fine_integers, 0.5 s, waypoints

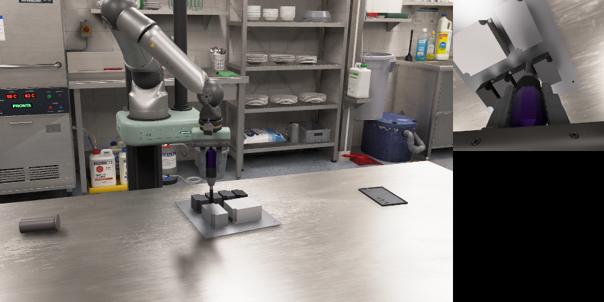R 503 103 148, -2 2 -100, -29 -96 -2, 32. Base. Camera 1755 -285 595, -90 31 -29, 32 95 2
50345,10281,14826,-30880,4515,406,3175,0,0,0

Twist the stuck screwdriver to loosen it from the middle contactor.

50151,10340,14808,-30937,4446,250,0,0,-1,0
